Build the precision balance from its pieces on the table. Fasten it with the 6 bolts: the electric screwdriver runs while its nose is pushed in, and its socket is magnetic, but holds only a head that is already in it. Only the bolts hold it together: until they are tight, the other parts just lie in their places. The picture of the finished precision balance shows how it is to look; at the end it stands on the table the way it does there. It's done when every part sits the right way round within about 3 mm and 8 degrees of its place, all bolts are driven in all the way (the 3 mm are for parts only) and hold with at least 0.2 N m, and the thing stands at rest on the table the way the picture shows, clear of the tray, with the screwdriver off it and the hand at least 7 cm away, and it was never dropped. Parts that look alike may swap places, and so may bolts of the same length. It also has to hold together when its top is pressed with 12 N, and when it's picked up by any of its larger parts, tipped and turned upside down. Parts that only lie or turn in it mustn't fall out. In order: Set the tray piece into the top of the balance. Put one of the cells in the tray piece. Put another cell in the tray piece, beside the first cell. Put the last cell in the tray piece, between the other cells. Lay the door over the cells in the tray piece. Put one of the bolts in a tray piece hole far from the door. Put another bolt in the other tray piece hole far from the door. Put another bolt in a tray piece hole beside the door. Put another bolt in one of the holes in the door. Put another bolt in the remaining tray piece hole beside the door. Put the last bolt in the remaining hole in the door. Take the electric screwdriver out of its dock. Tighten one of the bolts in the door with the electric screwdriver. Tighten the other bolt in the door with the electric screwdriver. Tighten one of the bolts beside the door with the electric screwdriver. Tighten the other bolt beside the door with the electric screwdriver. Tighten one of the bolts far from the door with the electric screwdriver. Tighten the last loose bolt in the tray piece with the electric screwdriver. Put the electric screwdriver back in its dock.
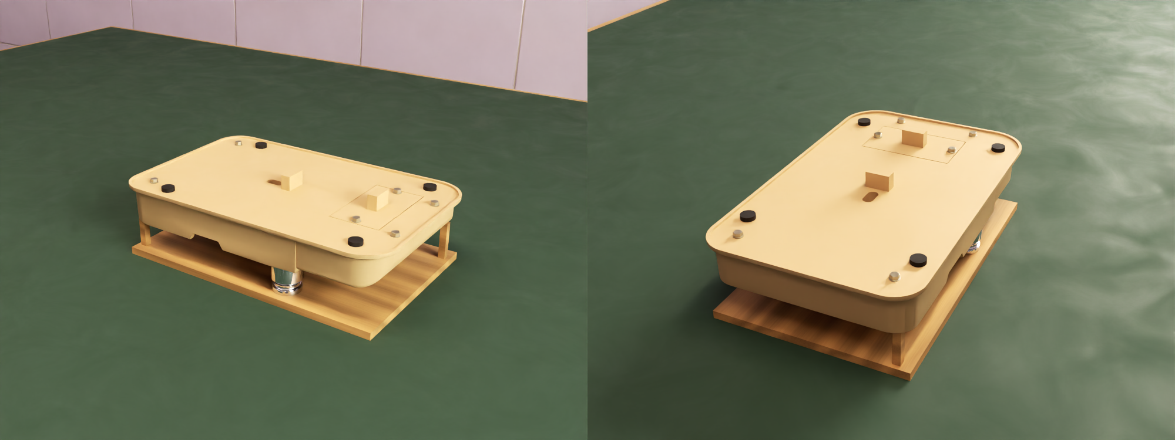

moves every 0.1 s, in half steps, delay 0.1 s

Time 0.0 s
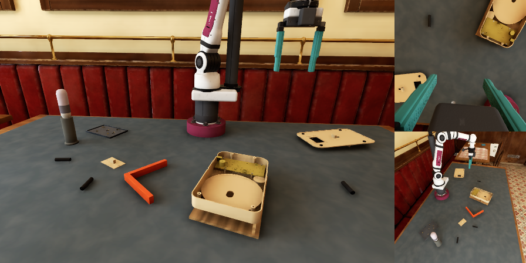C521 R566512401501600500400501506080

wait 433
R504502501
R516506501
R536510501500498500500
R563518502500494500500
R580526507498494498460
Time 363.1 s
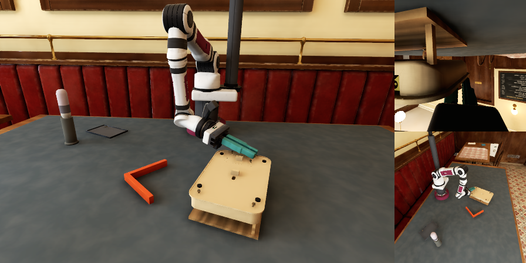C521 R540565381579523444560488579006

hold
hold
hold
hold
hold
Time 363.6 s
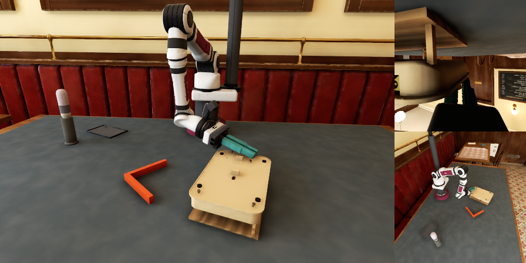C521 R540565381579523444560488579006

hold
hold
hold
hold
hold
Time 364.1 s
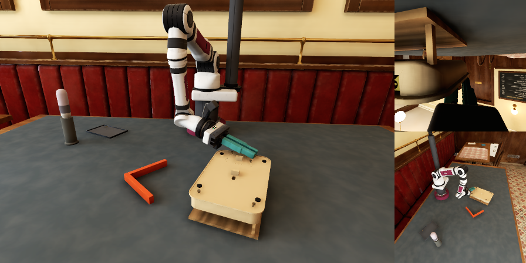C521 R540565381579523444560488579006

hold
hold
hold
hold
hold
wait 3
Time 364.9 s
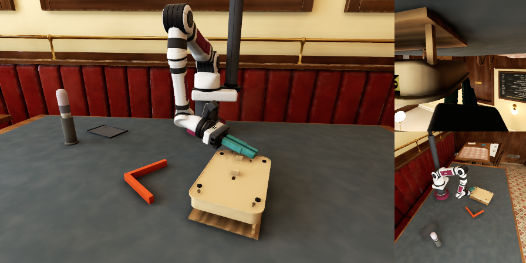C521 R540565381579523444560488579006

hold
hold
hold
hold
hold
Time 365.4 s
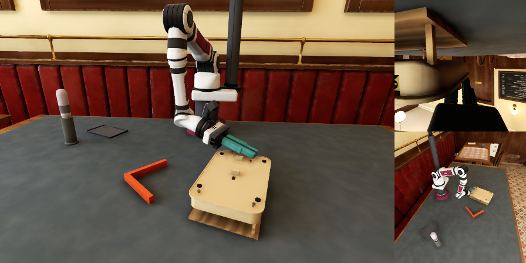C521 R540565381579523444560488579006

hold
hold
hold
hold
hold
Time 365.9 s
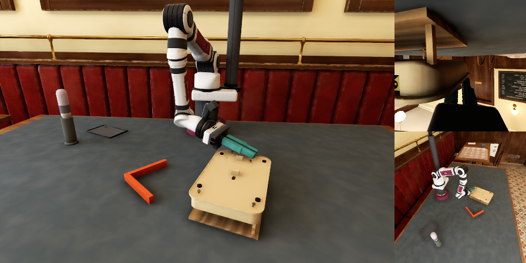C521 R540565381579523444560488579006

hold
hold
hold
hold
hold
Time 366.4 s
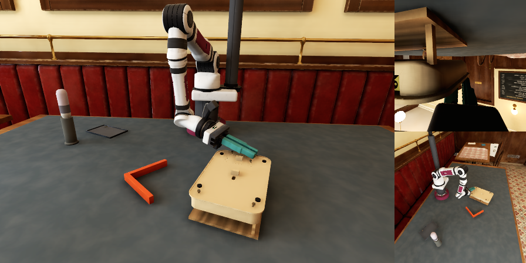C521 R540565381579523444560488579006

hold
hold
hold
hold
hold
